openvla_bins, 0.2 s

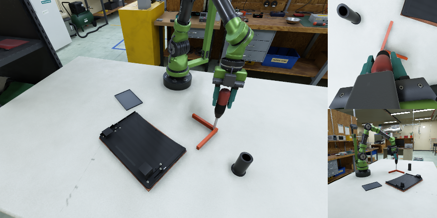R 207 -22 562, -5 87 50, -96 -18 23, 41. Camera 542, -2 -73 -69

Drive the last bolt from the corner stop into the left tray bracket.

129 129 129 128 119 120 83
